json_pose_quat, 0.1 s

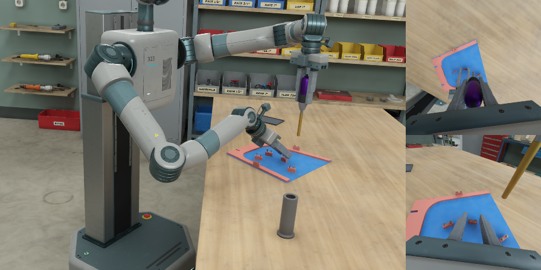R 606 169 38, 37 69 -62, 88 -47 0, 37. L 656 155 259, 0 -1 -100, 95 -31 0, 34. Base. Camera 1167 -1331 632, -50 80 -33, 84 54 6
{"right": {"position": [0.606, 0.169, 0.038], "rotation": [0.224, -0.773, -0.461, -0.374], "gripper": 0.037}, "left": {"position": [0.656, 0.155, 0.259], "rotation": [0.003, 0.811, 0.586, -0.002], "gripper": 0.034}, "base": [0.000, 0.000, 0.000]}

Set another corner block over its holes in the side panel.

{"right": {"position": [0.605, 0.169, 0.026], "rotation": [0.224, -0.772, -0.461, -0.375]}, "left": {"position": [0.656, 0.154, 0.260], "gripper": 0.000}}
